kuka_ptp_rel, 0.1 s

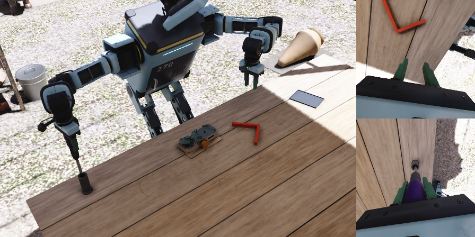R joints 126 83 -73 71 -97 112 67, 414 -672 258, 0 0 -100, -99 -17 0, 36. L joints 119 45 -79 112 93 -100 -13, 472 198 182, 0 0 -100, -99 -16 0, 39. Torso joints 367. Base. Camera 1668 -934 1288, -68 40 -62, 56 82 -8

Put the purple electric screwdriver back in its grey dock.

R: PTP_REL {A1 -0.36, A2 0.14, A3 -0.12, A4 0.27, A5 0.22, A6 -0.43, A7 0.19}
R: GRIP(26.5)
